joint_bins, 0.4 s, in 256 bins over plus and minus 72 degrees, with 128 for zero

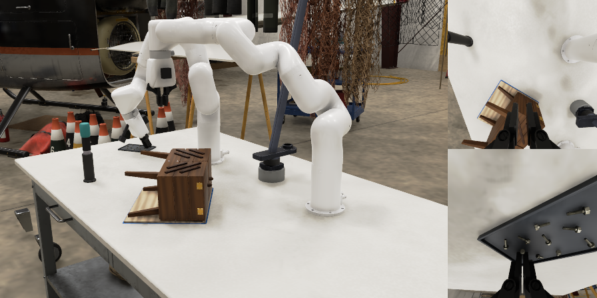R joints -36 13 -24 139 -22 45 136, 181 -669 32, -42 3 -91, 2 -100 -4, 2. L joints 64 36 4 54 -2 90 152, 314 -249 308, 0 0 -100, -100 8 0, 12. Camera 1191 1366 635, -56 -78 -27, -81 58 -2

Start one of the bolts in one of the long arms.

129 119 127 127 126 138 127 0 128 128 128 128 128 128 128 36
